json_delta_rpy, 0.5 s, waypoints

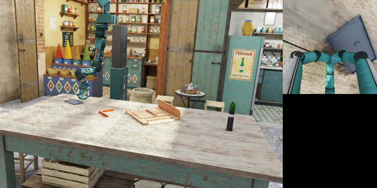R 96 376 22, 9 15 -98, 100 0 10, 0, tips 0 -9 137, 6 4 134, -7 4 137. Base. Camera -913 2293 605, 23 -95 -23, -97 -25 5

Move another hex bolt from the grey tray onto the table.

{"arm": {"position": {"x": -8.6, "y": -1.4, "z": -12.5}, "rotation": {"roll": 0.2, "pitch": 0.9, "yaw": 5.0}, "thumb": {"thumb_x": 0.0, "thumb_y": 7.4, "thumb_z": -5.5}, "index": {"index_x": -9.4, "index_y": -5.4, "index_z": -7.4}, "middle": {"middle_x": 14.0, "middle_y": -5.0, "middle_z": -12.0}}, "base": {"forward": -0.2, "left": 0.0, "turn_left": 0.0}}
